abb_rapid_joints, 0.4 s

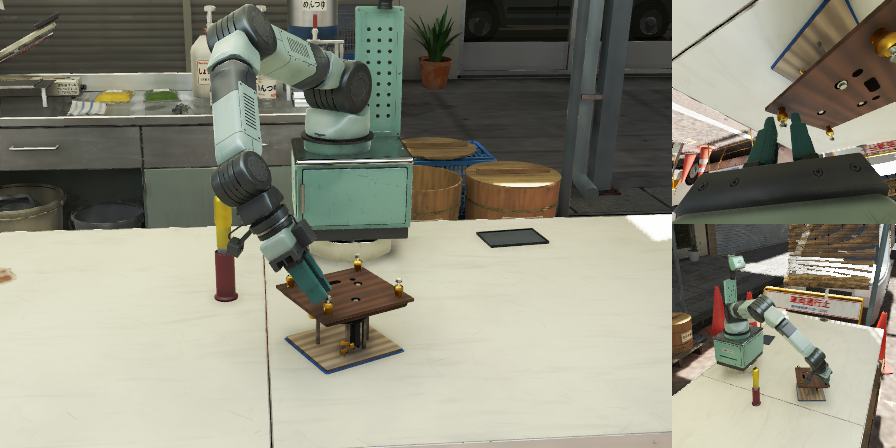R joints 40 64 33 78 6 49 -101, 576 -115 146, 14 54 -83, -97 26 1, 22. Camera 1838 -210 707, -94 9 -33, 9 100 1
MoveAbsJ [39.7,63.6,33.2,77.6,6.1,48.5,-101.0], vmax, fine, tool0;
g_MoveTo 21.7;

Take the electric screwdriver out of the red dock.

MoveAbsJ [42.8,51.3,29.4,91.9,9.4,42.0,-89.9], vmax, fine, tool0;
g_MoveTo 57.7;
